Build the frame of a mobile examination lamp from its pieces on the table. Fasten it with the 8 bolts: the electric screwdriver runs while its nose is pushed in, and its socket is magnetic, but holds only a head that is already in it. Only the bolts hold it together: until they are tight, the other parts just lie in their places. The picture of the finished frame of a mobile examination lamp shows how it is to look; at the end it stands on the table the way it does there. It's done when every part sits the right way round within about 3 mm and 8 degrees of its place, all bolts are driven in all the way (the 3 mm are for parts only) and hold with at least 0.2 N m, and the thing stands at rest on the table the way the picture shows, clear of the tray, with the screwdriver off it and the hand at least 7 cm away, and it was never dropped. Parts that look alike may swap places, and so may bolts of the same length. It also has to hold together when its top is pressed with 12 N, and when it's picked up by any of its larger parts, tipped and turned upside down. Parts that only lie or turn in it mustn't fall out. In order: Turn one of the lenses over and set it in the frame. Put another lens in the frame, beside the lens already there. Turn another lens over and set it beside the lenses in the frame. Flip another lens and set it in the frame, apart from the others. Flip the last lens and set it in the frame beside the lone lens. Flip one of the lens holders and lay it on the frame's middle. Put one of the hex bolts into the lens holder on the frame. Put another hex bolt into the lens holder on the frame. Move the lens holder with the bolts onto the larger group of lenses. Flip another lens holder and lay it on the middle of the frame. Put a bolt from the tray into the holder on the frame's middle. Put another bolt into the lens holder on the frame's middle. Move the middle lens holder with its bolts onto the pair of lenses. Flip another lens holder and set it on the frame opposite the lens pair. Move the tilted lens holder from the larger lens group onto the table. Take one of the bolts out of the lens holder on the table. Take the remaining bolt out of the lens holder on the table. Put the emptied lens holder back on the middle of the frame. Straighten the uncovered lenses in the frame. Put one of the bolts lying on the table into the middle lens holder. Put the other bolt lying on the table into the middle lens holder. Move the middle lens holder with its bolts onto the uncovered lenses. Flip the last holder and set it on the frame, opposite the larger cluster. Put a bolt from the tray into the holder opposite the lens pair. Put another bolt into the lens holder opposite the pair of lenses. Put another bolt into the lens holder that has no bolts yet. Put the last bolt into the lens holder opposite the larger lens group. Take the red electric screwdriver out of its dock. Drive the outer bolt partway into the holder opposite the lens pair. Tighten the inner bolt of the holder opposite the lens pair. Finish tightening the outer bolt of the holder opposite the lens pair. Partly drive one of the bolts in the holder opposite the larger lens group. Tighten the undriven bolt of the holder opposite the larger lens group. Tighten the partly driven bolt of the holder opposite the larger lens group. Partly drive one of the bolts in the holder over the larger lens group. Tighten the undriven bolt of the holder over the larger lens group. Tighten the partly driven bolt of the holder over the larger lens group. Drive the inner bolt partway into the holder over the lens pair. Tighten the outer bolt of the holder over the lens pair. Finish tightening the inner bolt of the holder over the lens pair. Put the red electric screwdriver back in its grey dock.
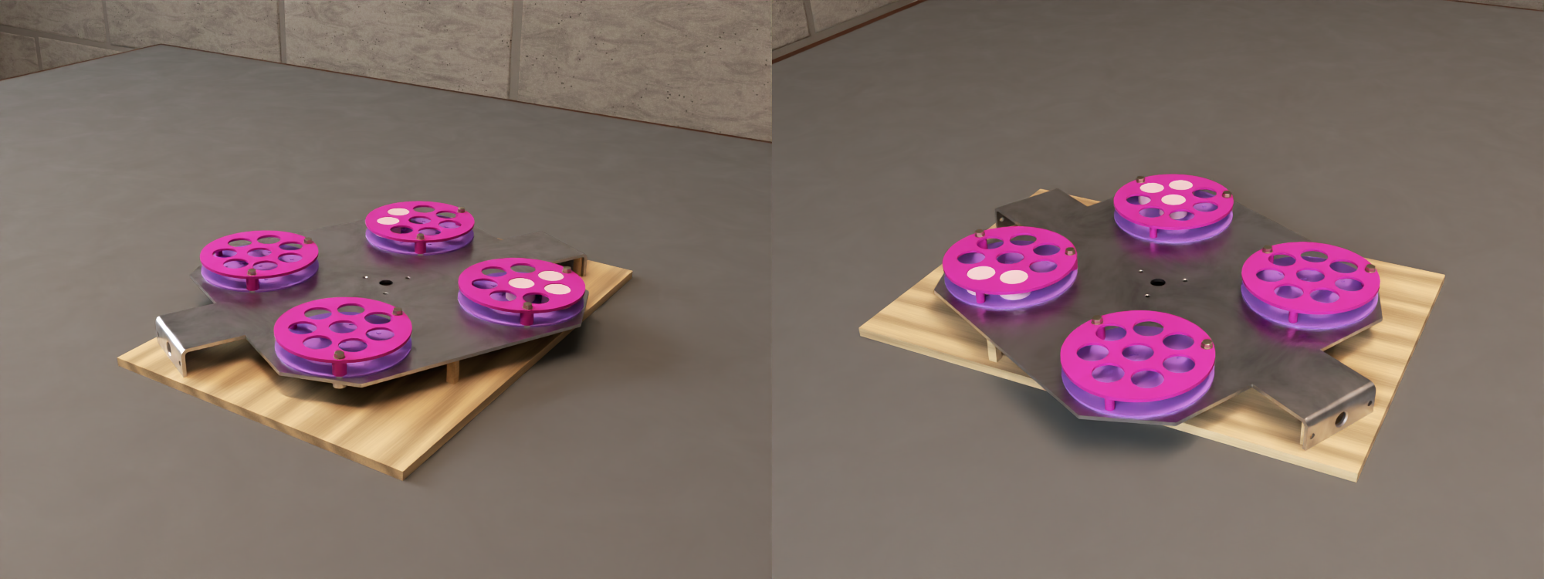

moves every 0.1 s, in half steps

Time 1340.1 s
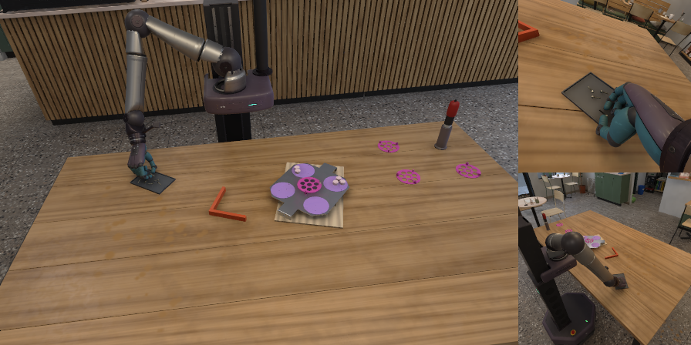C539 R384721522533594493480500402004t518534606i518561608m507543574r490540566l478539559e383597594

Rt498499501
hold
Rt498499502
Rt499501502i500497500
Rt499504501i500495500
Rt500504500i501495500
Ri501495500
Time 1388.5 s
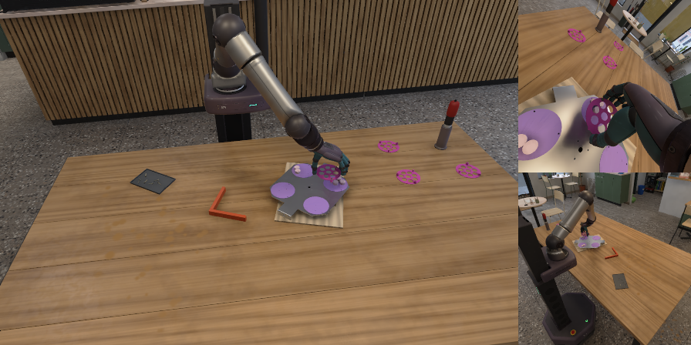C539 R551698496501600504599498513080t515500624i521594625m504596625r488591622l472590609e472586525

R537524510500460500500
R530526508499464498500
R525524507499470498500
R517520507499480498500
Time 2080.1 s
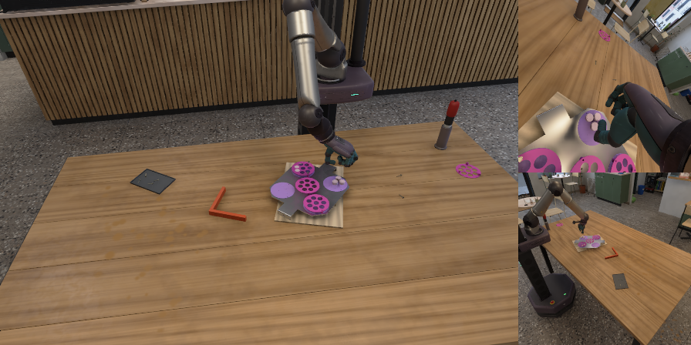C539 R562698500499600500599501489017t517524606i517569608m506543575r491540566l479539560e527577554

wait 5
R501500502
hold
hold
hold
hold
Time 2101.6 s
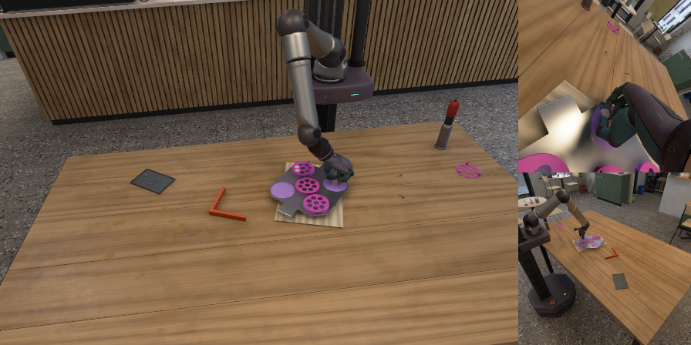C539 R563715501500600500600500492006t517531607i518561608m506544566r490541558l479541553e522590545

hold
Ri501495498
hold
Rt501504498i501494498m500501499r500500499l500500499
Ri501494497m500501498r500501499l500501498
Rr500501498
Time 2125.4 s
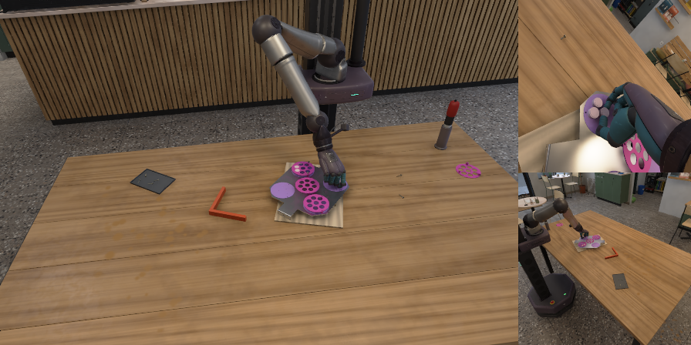C539 R558715496500600500542500409006t518532606i519561608m507544565r490542558l479541552e501598560

Rr499501498l500501499
hold
Rm500501499
hold
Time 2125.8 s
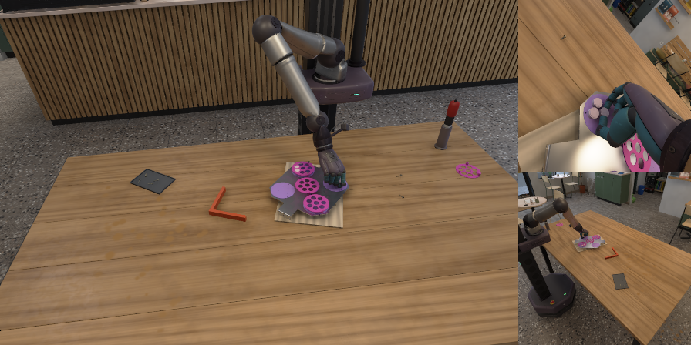C539 R558715496500600500542500409005t518533606i519560608m507545563r489543556l479542551e501597560

Rt500504498
hold
hold
hold
Ri501494497
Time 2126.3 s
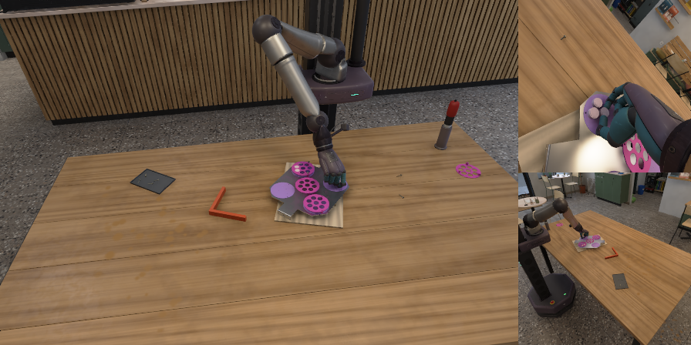C539 R558715496500600500542500409005t518533606i519560608m507545563r489543556l479542551e501597560

hold
Rt500503499i500496498
Rt500501500i500499500
Rt500499500i500501500
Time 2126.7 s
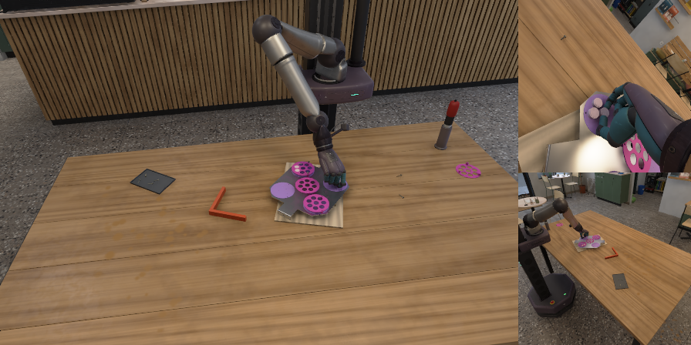C539 R558715496500600500542500409005t518533606i518561608m507545563r489543556l479542551e501597560

Rt500496501i500504500
Rt500494501i500507500m500500501
Rt500493501i499508500m500499505r500498504l500498504
Rt499495500i498507499m500499506r501497506l500499504
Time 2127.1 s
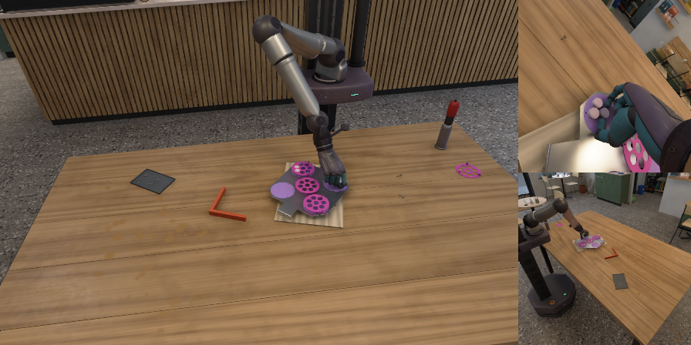C539 R558715496500600500542500409016t518526607i518568608m507545566r489542558l479541554e501598560

Rt499498499i498505499m500500506r501497507l500499505
Ri499502499m500500506r500499506l500499504
Ri500499500m500499505l500499504
hold
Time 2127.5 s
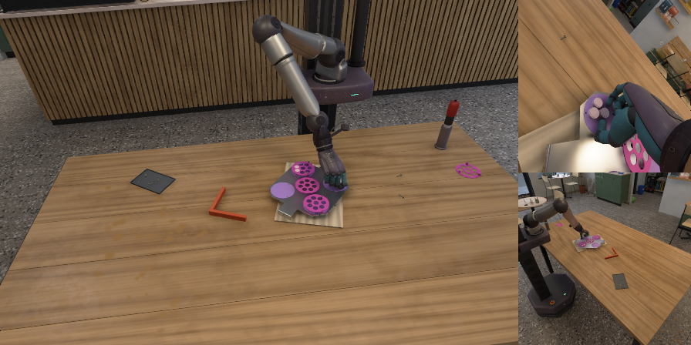C539 R558715496500600500542500409018t517524606i517570607m507544574r490540565l479539559e501598560

hold
Rr500500501
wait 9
Rt501504500i501495500
hold
Ri500495500
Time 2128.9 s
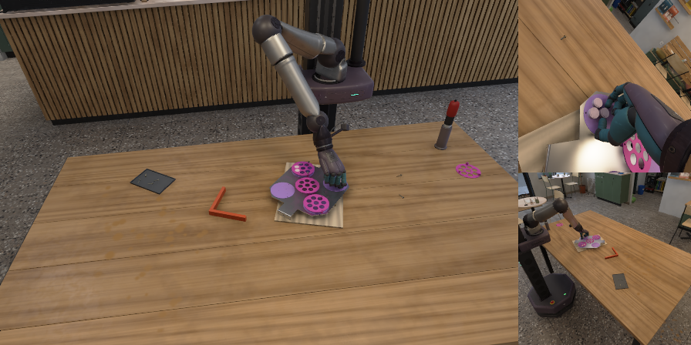C539 R558715496500600500542500409012t518528606i518565607m507543574r490540566l479539560e501598560

Rt500502500i500495500
Rt500502500
Rt500502500i501495500
Rt500501500i500499500
Rt500501499i500498499r500500499l500500499
Rt500502499i500497498m500500497r500500497l500500497
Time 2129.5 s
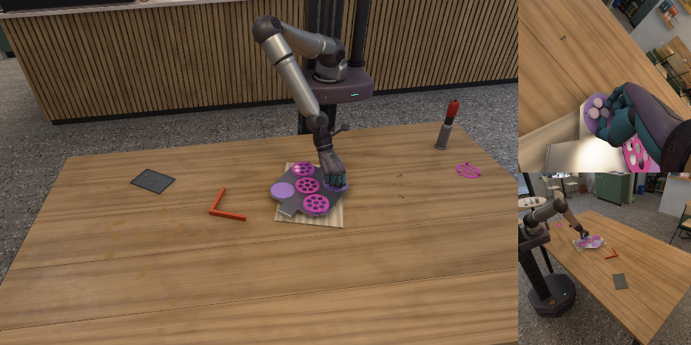C539 R558715496500600500542500409008t518530606i518562608m507543574r490540566l479539560e501597560

Rt500503499i501495498
Rm500500497r500500497l501501497
Rm500500497r500500497
Rm500500497l500501498
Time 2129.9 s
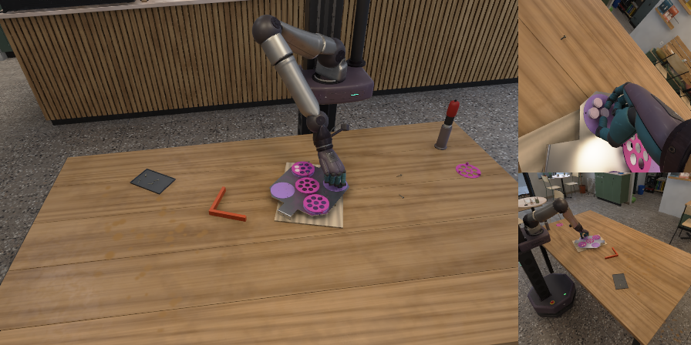C539 R558715496500600500542500409007t518531606i518561608m507544570r490540562l479540556e501597560

Rm500500497r500501497l500500498
Rm500500497l500500498
Rm500501498r500501498
Rr500501499
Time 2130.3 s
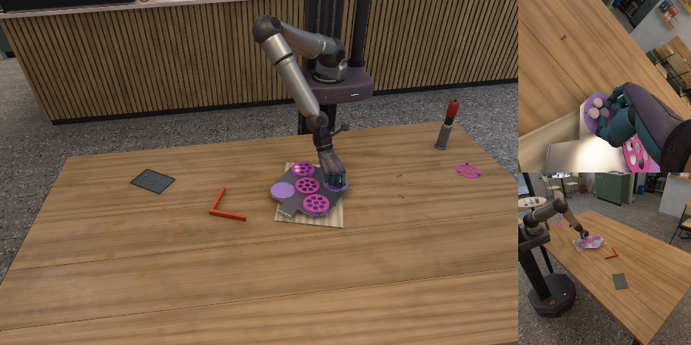C539 R558715496500600500542500409007t518531606i518562608m507544566r490541559l479541553e501597560

Rr500501499
hold
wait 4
R501498502
R503498500
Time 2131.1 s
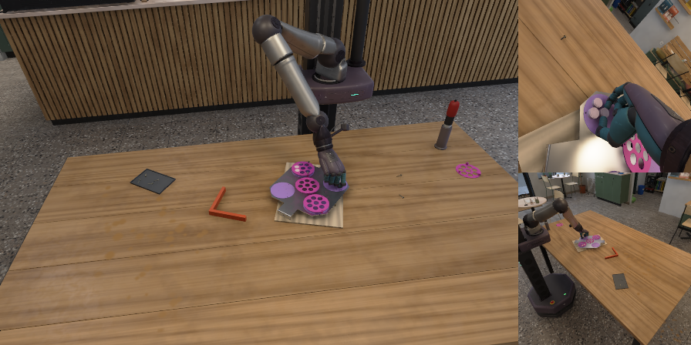C539 R558715496500600500542500409007t518531606i518562608m507544566r490542558l479541553e501597560

hold
hold
hold
hold
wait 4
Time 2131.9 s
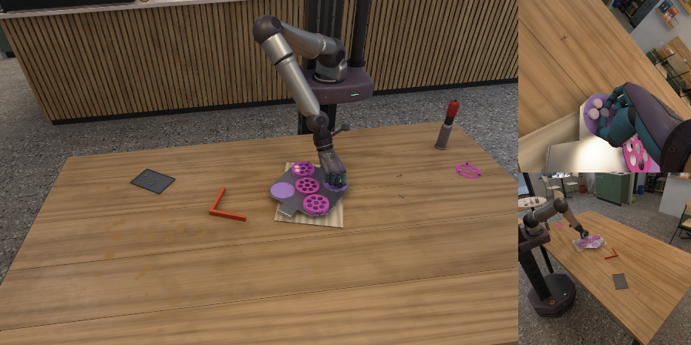C539 R558715496500600500542500409007t518531606i518562608m507544566r490542558l479541553e501597560

hold
hold
hold
hold
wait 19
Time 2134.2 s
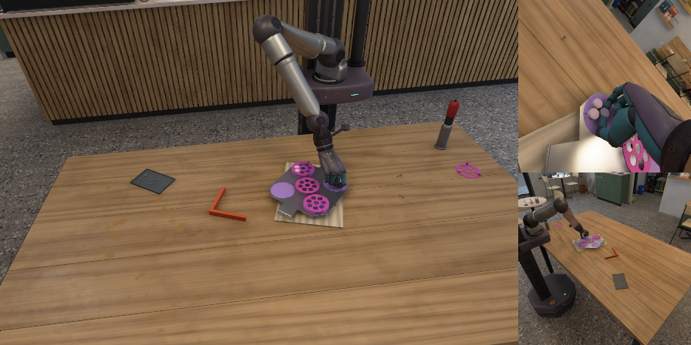C539 R558715496500600500542500409007t518531606i518562608m507544566r490542558l479541553e501597560

hold
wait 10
Rt501502499
hold
hold
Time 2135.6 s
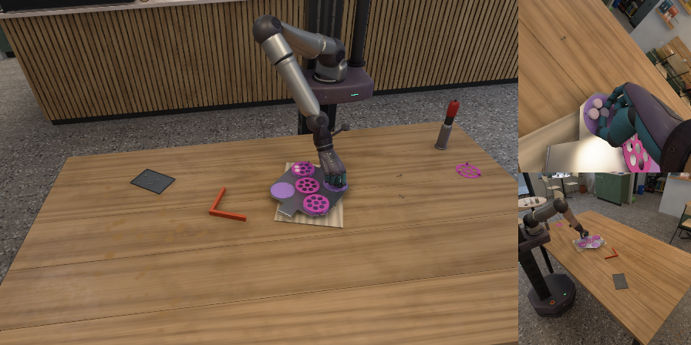C539 R558715496500600500542500409007t518531606i518562608m507544566r490542558l479541553e501597560

R500498500
hold
R498498501
hold
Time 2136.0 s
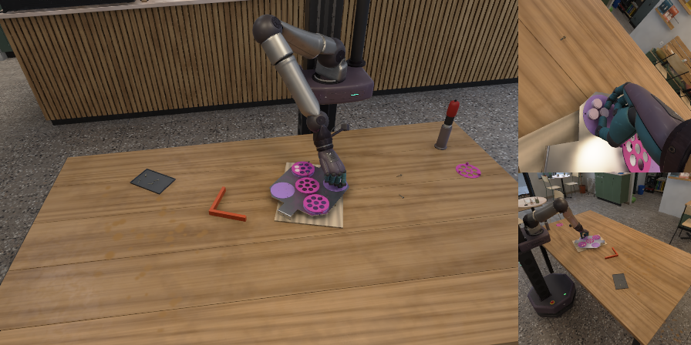C539 R558715495500600500542500409007t519531607i518562608m507544566r490542558l479541553e501597560

hold
hold
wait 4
Rt499502498
hold
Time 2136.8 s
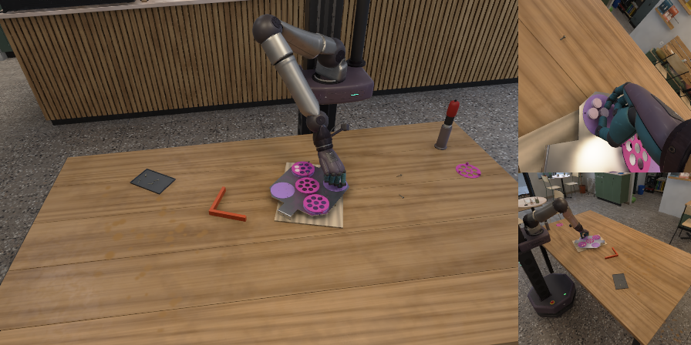C539 R558715496500600500542500409007t518531606i518562608m507544566r490542558l479541553e501597560

hold
Rt500502499
hold
R500500500
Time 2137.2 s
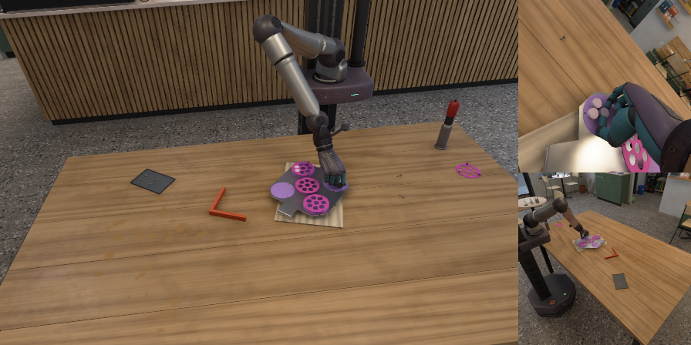C539 R558715496500600500542500409007t518531606i518562608m507544566r490542558l479541553e501597560

hold
hold
R501498502
hold
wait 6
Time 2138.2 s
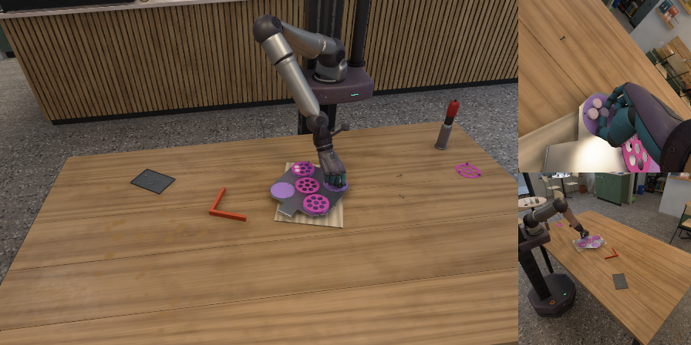C539 R558715495500600500542500409007t518531606i518562608m507544566r490542558l479541553e501597560

Ri501496499
Rt500501500i500499500
Rt500499500i500501500
Rt500496501i500503499
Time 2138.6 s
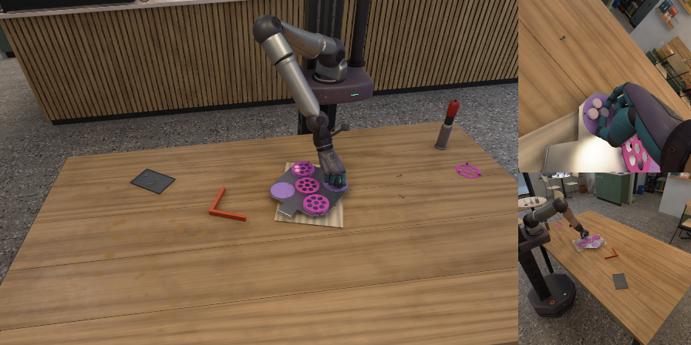C539 R558715495500600500542500409008t518531607i518563609m507544566r490542558l479541553e501597560

Rt500495501i500504499
Rt499494500i499506500m500499504r500499502l500500502
Rt499498499i499504500m500499505r500498503
Rm500500506r500498504l501498503
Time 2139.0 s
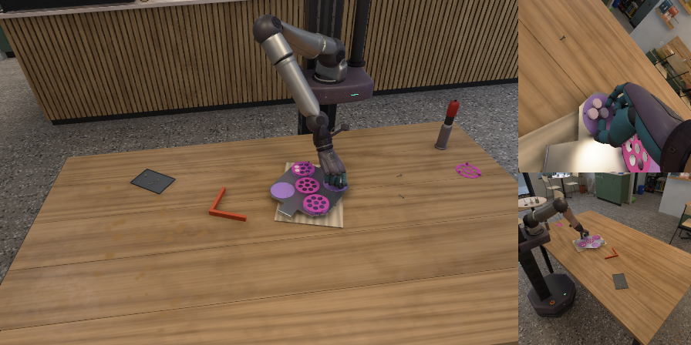C539 R558715495500600500542500409016t517525607i517569608m507543570r490540561l479540555e501597560

Rm500500504l501498503
Rm500500503r500500502l500499503
Rr500500502
Rr500500502l500500502
Rr500500502
hold
Rr500501501
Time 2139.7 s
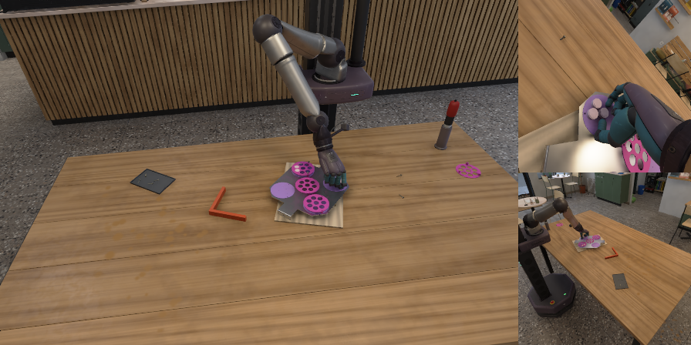C539 R558715495500600500542500409016t517525606i517569608m507544574r490540566l479539559e501597560

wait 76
R501496502
R501492502
R501484502500498500500
R501478502500496500500
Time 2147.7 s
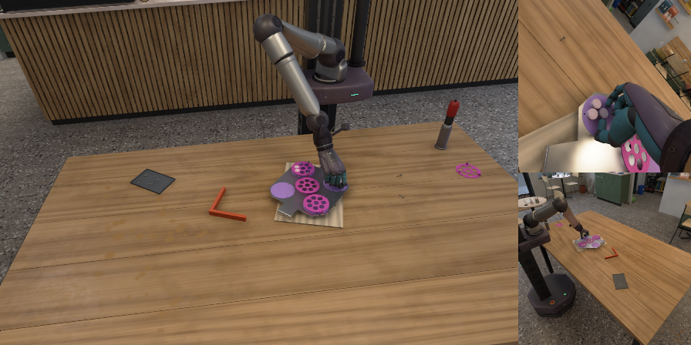C539 R558714495500600500542500409016t517525606i517569608m507544574r490540566l479539559e502596560

R501474502501490502500
R502474503504484502500
R504476505505474504500
R505482506507466503500
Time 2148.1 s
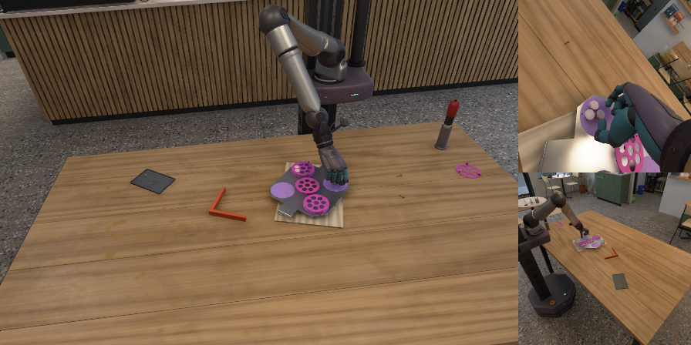C539 R558711496499600501547501412016t517525606i517569608m507544574r490540566l479539559e508589559

R505486506507460503500
R505490506507454503500t500499500
R506492508506452501500
R507492510506452501500e550482476
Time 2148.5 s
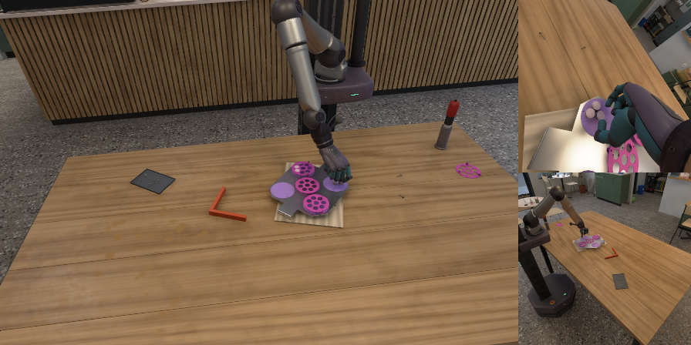C539 R559709496497600504565505424016t517525606i517569608m507544574r490540566l479539559e518582556

R505492511504452499500
R505492511504450499500i500501500
R505494511502450499500
R505494511500450497500
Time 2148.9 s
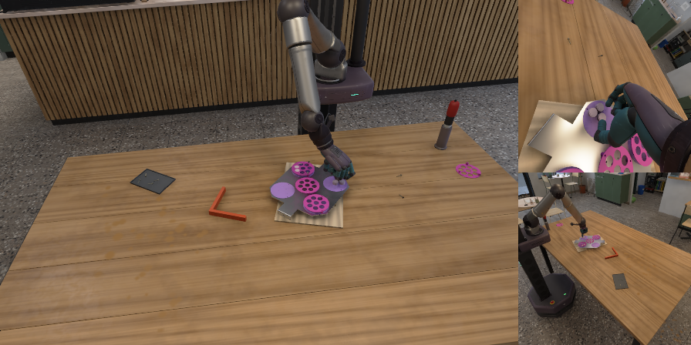C539 R560708498496600506585506447017t517524606i517570608m507544574r490540566l479539559e523581553

R507494513499450496500
R505494511496450495500
R507494513496450495500
R505494511495452494500
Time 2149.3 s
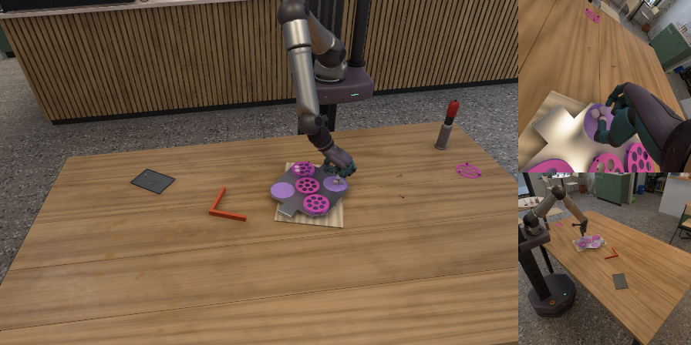C539 R561707499497600504595504469017t517524606i517570608m507544574r490540566l479539559e522583551

R507494510495458494500
R506496508495464494500
R503496508496472495500
R502498506498480497500
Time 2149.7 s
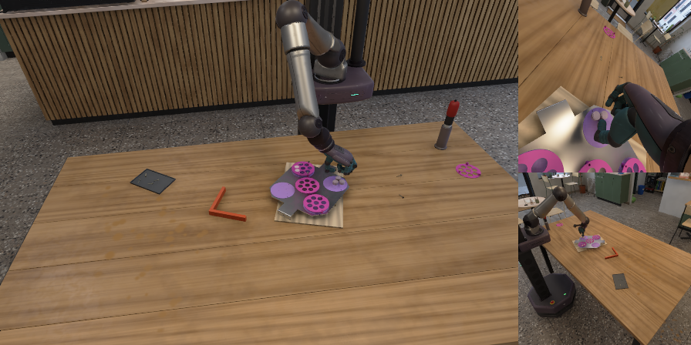C539 R562706500500600500600500493017t517524606i517570608m507544574r490540566l479539559e521585550

hold
hold
R501498502
hold
hold
